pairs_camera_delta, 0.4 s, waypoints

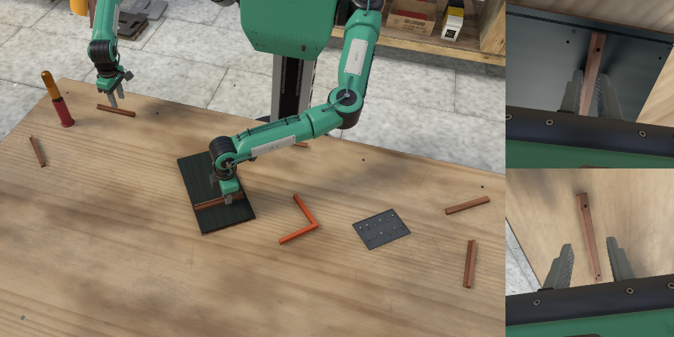R -495 -251 1570, 0 64 77, -30 74 -61, 41. L -80 89 1337, 0 64 77, 34 72 -60, 18. Base. Camera 1122, 0 -64 -77

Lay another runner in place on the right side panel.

R: position x=+1 y=+33 z=+43 rotation rx=+0.0 ry=+0.1 rz=+0.0 grip=-11 | L: position x=+0 y=-28 z=-33
